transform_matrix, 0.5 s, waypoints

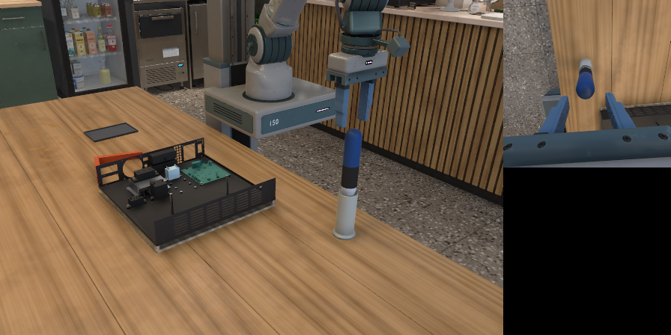R 605 -233 1020, 1 -1 -100, 2 -100 1, 52. Base. Camera 1146 -868 1304, -72 54 -43, 59 81 0
matrix: 1.000 0.016 0.008 0.605 0.016 -1.000 -0.007 -0.233 0.007 0.007 -1.000 1.020; gripper: 0.052
base: 0.000 0.000 0.000

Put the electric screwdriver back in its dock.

matrix: 0.969 -0.247 0.005 0.520 -0.247 -0.969 -0.007 -0.265 0.007 0.006 -1.000 1.026; gripper: 0.066
